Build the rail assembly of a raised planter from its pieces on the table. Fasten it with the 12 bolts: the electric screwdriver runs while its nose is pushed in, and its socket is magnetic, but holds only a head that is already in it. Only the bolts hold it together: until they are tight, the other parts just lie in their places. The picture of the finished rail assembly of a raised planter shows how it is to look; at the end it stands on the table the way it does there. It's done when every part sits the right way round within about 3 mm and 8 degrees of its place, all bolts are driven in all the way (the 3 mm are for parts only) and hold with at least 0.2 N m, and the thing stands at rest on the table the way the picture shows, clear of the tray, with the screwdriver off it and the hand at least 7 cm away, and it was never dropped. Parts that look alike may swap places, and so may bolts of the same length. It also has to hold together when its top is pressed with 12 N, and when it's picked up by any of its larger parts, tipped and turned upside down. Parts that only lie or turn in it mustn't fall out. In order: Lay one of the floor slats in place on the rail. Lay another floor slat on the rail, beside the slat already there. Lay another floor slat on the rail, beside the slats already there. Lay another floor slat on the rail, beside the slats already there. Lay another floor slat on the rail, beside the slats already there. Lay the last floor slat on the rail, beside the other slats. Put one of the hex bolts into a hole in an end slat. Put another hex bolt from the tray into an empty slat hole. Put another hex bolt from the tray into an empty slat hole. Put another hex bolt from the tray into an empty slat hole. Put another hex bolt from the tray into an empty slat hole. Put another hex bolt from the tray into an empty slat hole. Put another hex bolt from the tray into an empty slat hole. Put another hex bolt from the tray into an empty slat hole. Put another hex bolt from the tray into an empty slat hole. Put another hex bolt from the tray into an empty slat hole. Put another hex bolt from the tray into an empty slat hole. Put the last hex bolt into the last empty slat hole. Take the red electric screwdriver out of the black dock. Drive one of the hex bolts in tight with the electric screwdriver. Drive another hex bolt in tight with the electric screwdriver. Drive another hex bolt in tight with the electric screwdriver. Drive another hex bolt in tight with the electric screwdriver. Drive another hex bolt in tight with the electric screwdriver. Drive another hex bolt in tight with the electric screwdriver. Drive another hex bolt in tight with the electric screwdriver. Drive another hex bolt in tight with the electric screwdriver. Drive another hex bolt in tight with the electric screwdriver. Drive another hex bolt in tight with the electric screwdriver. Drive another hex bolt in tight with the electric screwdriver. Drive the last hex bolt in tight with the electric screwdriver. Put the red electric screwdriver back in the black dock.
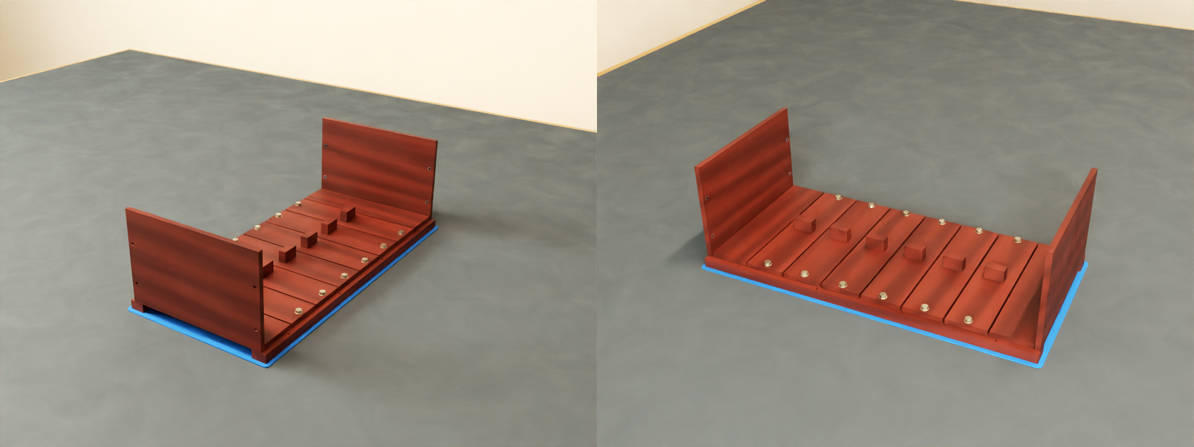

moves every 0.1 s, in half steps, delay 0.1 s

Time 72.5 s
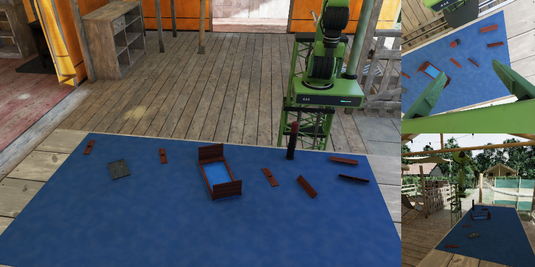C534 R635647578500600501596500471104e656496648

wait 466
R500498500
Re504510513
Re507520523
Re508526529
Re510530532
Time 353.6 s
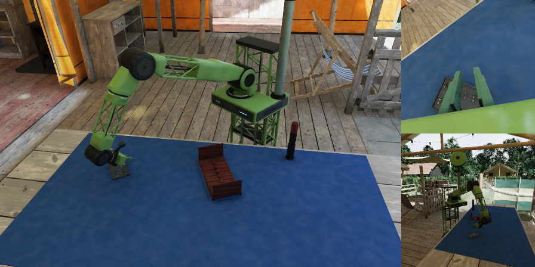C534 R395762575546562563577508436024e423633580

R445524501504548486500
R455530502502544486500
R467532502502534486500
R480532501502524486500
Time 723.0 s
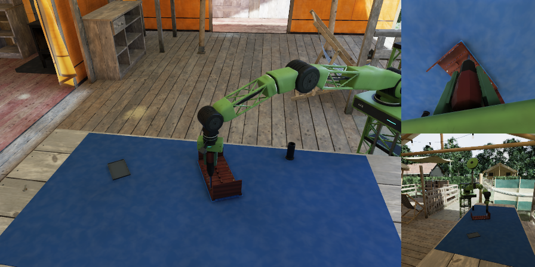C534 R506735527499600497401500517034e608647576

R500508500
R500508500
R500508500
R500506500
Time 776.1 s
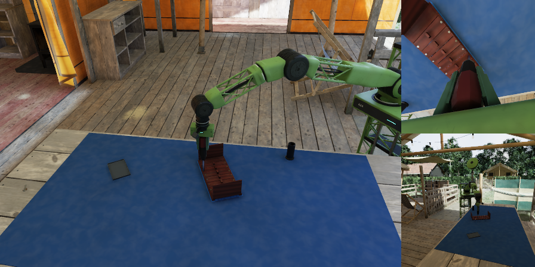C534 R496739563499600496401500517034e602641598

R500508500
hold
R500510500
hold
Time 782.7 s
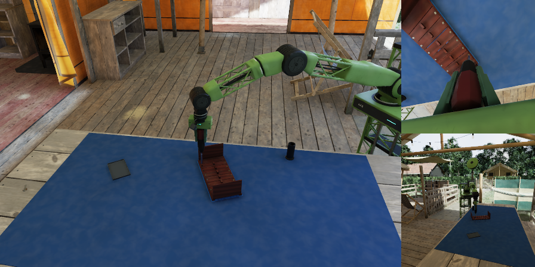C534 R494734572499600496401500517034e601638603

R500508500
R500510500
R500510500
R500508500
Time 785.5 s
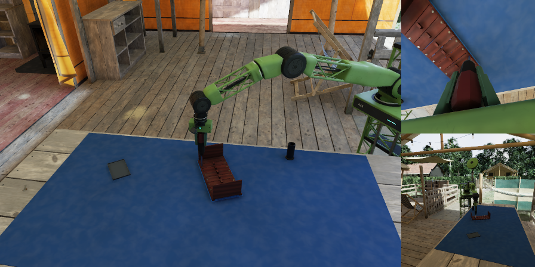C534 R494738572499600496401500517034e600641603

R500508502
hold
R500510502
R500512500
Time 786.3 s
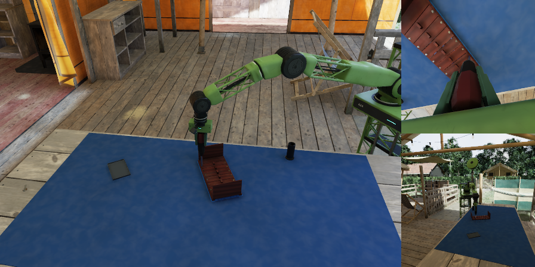C534 R494739572499600496401500517034e600641603

hold
R500510500
hold
hold
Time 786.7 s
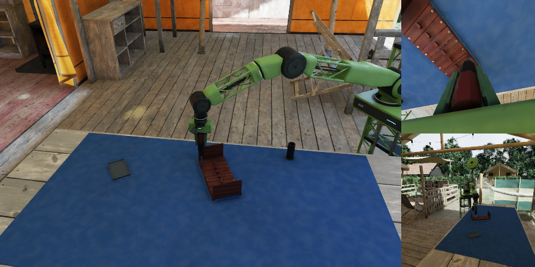C534 R494739572499600496401500517034e600641603

hold
hold
hold
hold
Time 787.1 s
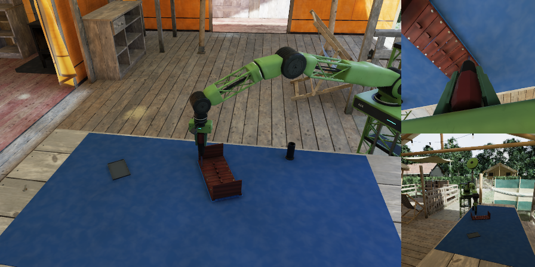C534 R494739572499600496401500517034e600641603

hold
hold
hold
hold
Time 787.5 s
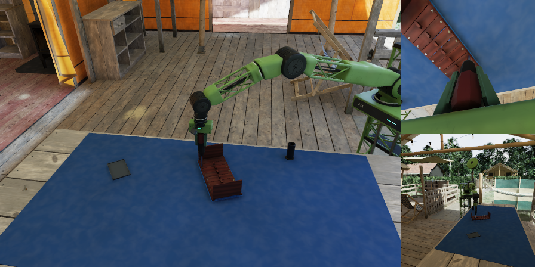C534 R494739572499600496401500516034e600641603

hold
R500510500
hold
R500508500
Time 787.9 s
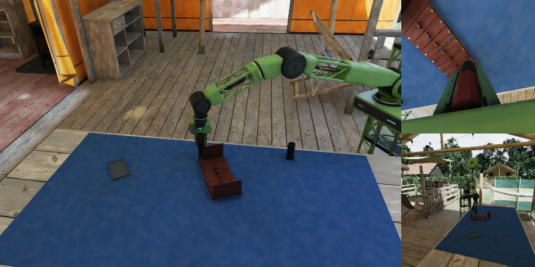C534 R494739572499600496401500517034e600641603

hold
hold
R500510500
hold
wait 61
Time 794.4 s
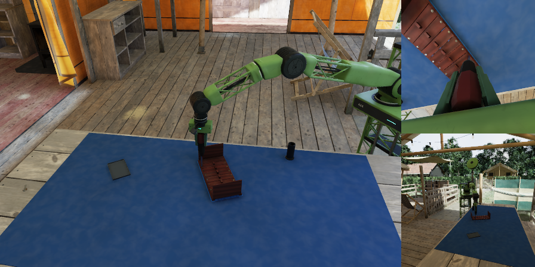C534 R494739572499600496401500517034e600641603

hold
hold
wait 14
R500506500
R500494500
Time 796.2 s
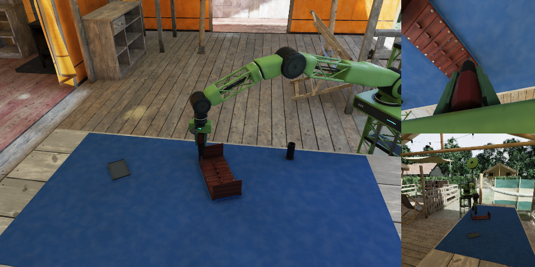C534 R494739572499600496401500517034e600641603

R500478500
R504458501500496500500
R516434504500490500500
R543424510500484500500
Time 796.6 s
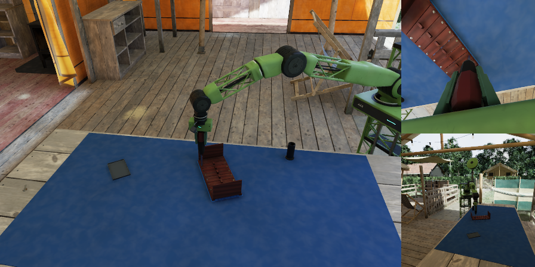C534 R494733572499600496401500515034e602634604

R569430513500482500500
R586440518500480500500
R596450521500478498500
R600454520500476498500
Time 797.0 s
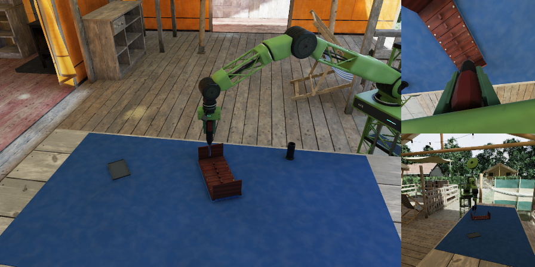C534 R510720575499600496400499500034e614607606

R603456518500476498500
R605462518500478498500
R605470518500478498500
R603474518498476500500
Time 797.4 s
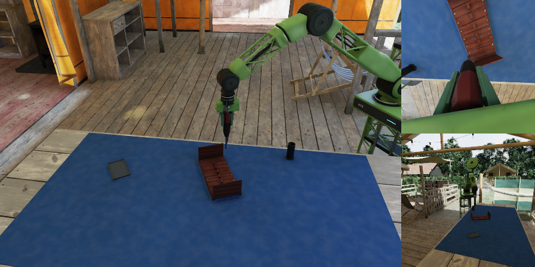C534 R535711579500600496402500481034e628586609

R599478515498476500500
R599482515500476498500
R601486514500476498500
R603488514500478498500
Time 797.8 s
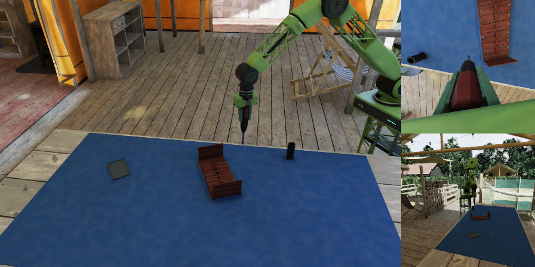C534 R557708582501600495407499463034e641570611

R601488516500478498500
R599488517500476498500
R598488519500476498500
R602490520500476498500
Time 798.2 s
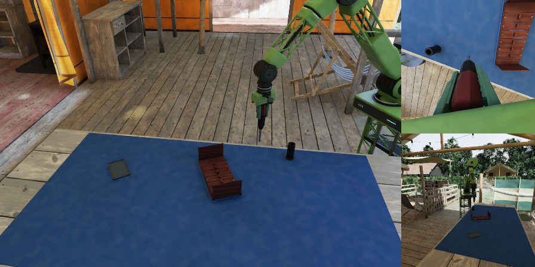C534 R579706586502600495415499447034e653559613

R602494520500476500500
R602502522500476500500
R598512521500478498500
R590520518500478498500
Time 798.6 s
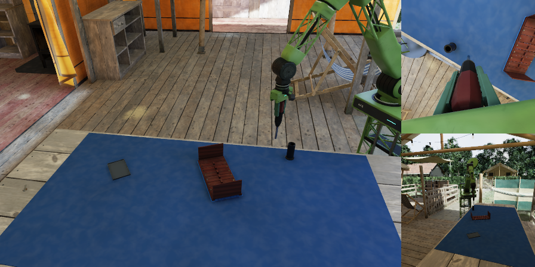C534 R601707590503600496426499433034e663551615

R580522517500480498500
R563526511500484498500
R542530504500488498500
R522526503500492498500
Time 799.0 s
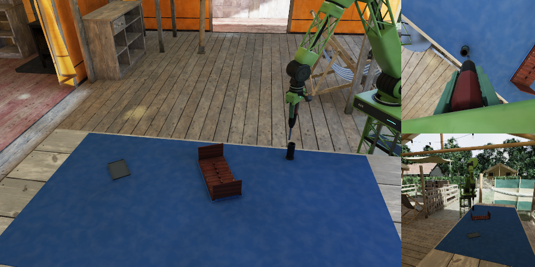C534 R615713592504600496435500424034e665550614

R510518503500496500500
hold
hold
hold
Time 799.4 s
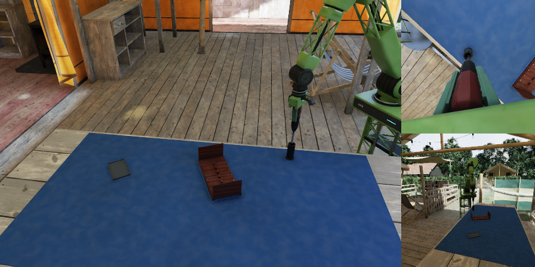C534 R616716593504600496436500423034e664551613

hold
R500498500
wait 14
R500500500
R501510504
R503522506
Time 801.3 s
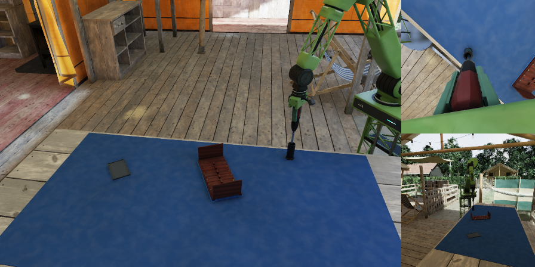C534 R616717593504600496436500423034e663551613

R501534504
R500542500
R500548500
R500548500
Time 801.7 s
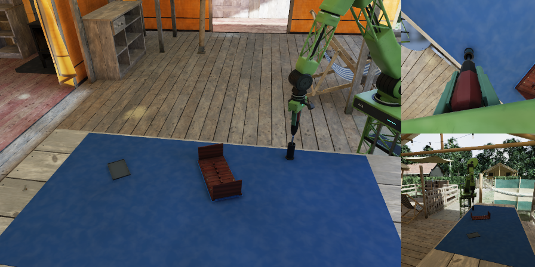C534 R616725593504600496436500423034e656557611

R500548500
R500548500
R502540500
R500530500
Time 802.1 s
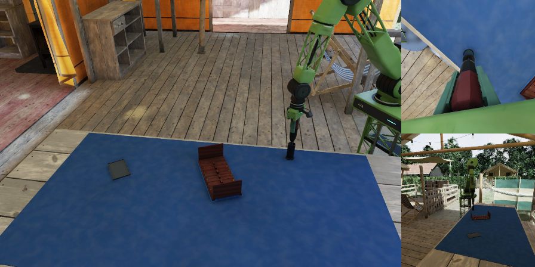C534 R616737593504600496436500423034e648565608

R500520500
R500514502
R500508502
R500504502
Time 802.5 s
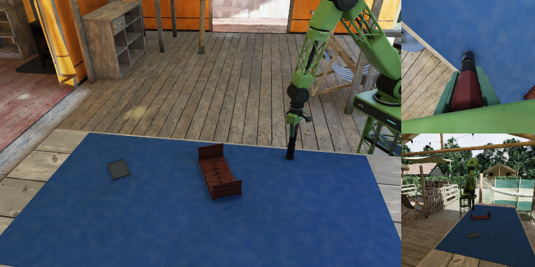C534 R617741593505600495436499423034e645567607

R500504502
hold
hold
hold
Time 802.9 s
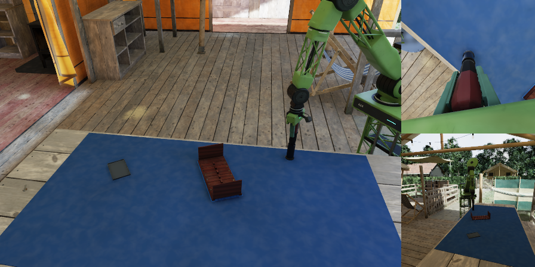C534 R617741593505600495436499423034e645567607

hold
hold
R500508502502500500522
hold
hold
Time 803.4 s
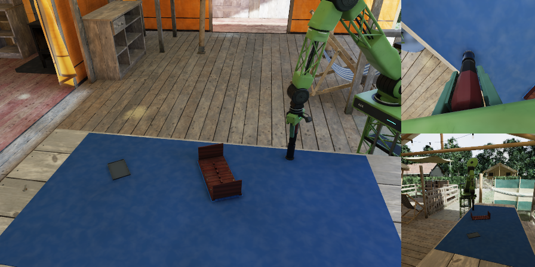C534 R617742593505600496436500423052e645568607

hold
R500496500
R500488500
R500476500
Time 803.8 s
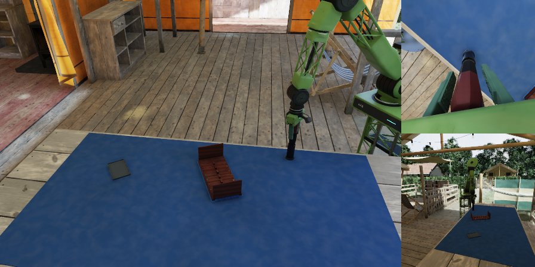C534 R617741593505600496436500423056e645567607

R500454500
R498438498
R500424498
R498420500
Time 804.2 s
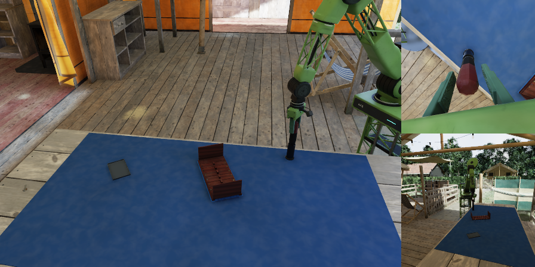C534 R616728593504600496436500423056e655558610

R500422500
R502428500
R502442498
R500458500
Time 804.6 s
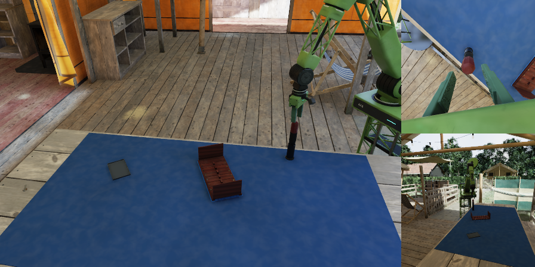C534 R617712593504600496436500423056e667548614

R500476502
R500488502
hold
hold
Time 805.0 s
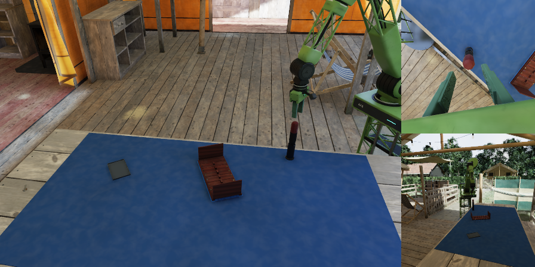C534 R617709593504600496436500423056e669546616

hold
hold
hold
hold
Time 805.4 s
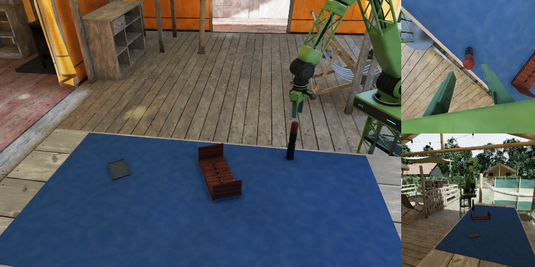C534 R617709593505600496436500423056e669547616

hold
hold
hold
hold
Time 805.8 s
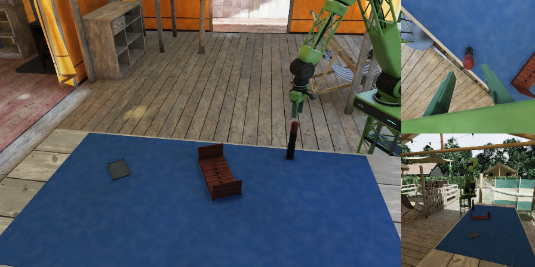C534 R617709593505600496436500423056e669547616

done
